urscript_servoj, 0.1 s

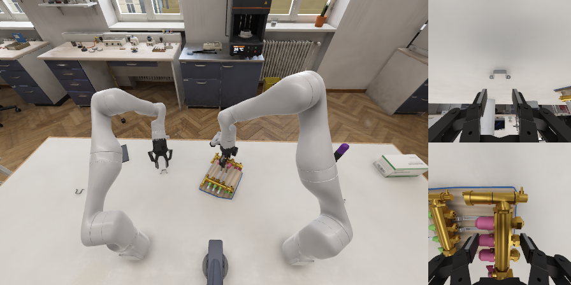R joints 32 39 -4 94 4 47 28, 468 -50 88, 0 0 -100, 91 -42 0, 69. L joints -9 62 -16 70 6 91 -14, 454 313 57, -68 -10 -73, 15 -99 0, 44. Camera -80 2 826, 68 2 -73, 3 -100 0
servoj([0.5500, 0.6882, -0.0760, 1.6376, 0.0631, 0.8202, 0.4858]) # right
rq_move(49) # right
servoj([-0.1594, 1.0867, -0.2779, 1.2272, 0.0986, 1.5961, -0.2514]) # left
rq_move(123) # left

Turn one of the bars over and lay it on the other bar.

servoj([0.5490, 0.6928, -0.0756, 1.6407, 0.0643, 0.8137, 0.4863]) # right
rq_move(78) # right
